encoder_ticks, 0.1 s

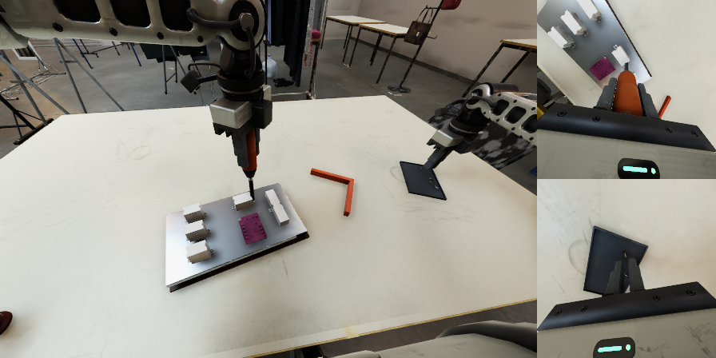R joints 78 63 -80 46 -94 86 -26, 468 -586 38, 0 0 -100, 13 -99 0, 10. L joints 116 10 -104 89 -63 83 -51, 412 -14 186, 0 0 -100, 82 -57 0, 34. Torso joints 302. Base. Head -8 46. Camera 120 -12 416, 69 -10 -72, -15 -99 0
2936,2767,1143,2568,983,3026,1757,10,3372,2166,870,3064,1327,2991,1473,34,302,0,0,2048,1953,2572

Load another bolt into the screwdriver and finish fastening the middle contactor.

2936,2768,1143,2568,983,3025,1755,10,3373,2166,871,3064,1328,2992,1474,0,302,0,0,2048,1953,2572
